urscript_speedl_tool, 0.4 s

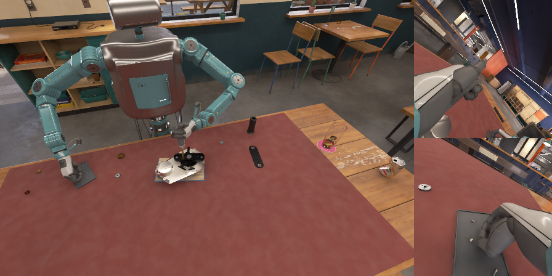R -640 853 552, 25 97 5, 19 0 -98, 0, tips 18 41 104, 19 54 106, 7 45 63. L -176 583 622, -99 -8 -13, -14 5 99, 0, tips 66 -95 79, 21 -39 74, 5 -37 71. Base. Camera 850, 0 71 70, 100 -1 0

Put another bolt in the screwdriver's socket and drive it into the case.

speedl(in_tool([0.010, 0.001, -0.033, 0.00, 0.00, 0.00]), a=5) # right
rq_move(255) # right
set_thumb([0.000, 0.005, -0.001]) # right
set_index([0.000, 0.000, 0.000]) # right
set_middle([0.000, 0.000, 0.000]) # right
speedl(in_tool([0.000, 0.000, 0.000, 0.00, 0.00, 0.00]), a=5) # left
rq_move(255) # left
set_thumb([0.000, 0.000, 0.000]) # left
set_index([0.000, 0.000, 0.000]) # left
set_middle([0.000, 0.000, 0.000]) # left
set_base([0.000, 0.000, 0.000])
